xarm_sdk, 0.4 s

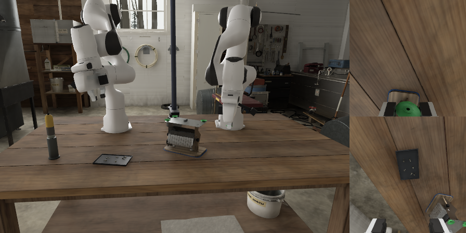R 481 -361 286, 6 19 -98, -94 33 0, 53. L 507 200 161, 1 0 -100, 91 -41 0, 28. Camera 1491 -138 473, -96 9 -27, 9 100 1
right.set_servo_cartesian([481.2, -360.7, 286.2, 180.0, 11.4, -109.1])
right.set_gripper_position(558)
left.set_servo_cartesian([506.9, 200.2, 161.0, 179.8, -0.3, 65.8])
left.set_gripper_position(298)

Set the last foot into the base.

right.set_servo_cartesian([498.5, -453.2, 314.2, 179.6, 18.4, -91.6])
right.set_gripper_position(606)
left.set_servo_cartesian([483.3, 109.9, 195.6, 179.8, 0.1, 57.9])
left.set_gripper_position(0)
